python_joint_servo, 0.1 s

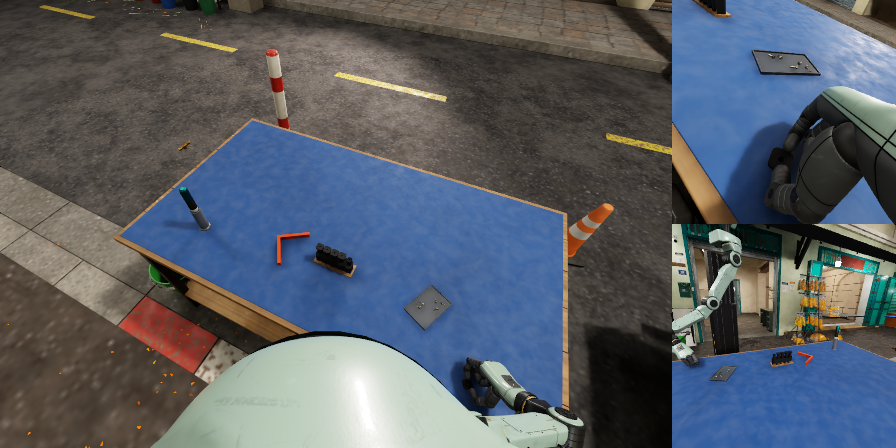R joints 90 26 39 39 -84 -90, 211 -422 -1, 3 34 -94, 100 -7 0, 10, tips 23 35 128, 24 76 131, 8 52 78, -13 50 69. Torso joints 777. Base. Camera 104 -7 990, 61 -6 -79, -10 -100 0
arm.servo_j([1.567, 0.460, 0.681, 0.674, -1.465, -1.565])
arm.gripper.move(0.010)
arm.move_thumb(0.023, 0.035, 0.128)
arm.move_index(0.024, 0.076, 0.131)
arm.move_middle(0.008, 0.052, 0.078)
arm.move_ring(-0.013, 0.050, 0.069)
torso.move(0.777)
base.move(0.000, 0.000, 0.000)

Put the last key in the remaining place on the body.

arm.servo_j([1.567, 0.462, 0.675, 0.675, -1.462, -1.568])
arm.gripper.move(0.007)
arm.move_thumb(0.023, 0.036, 0.127)
arm.move_index(0.025, 0.072, 0.129)
arm.move_middle(0.008, 0.054, 0.077)
arm.move_ring(-0.013, 0.051, 0.068)
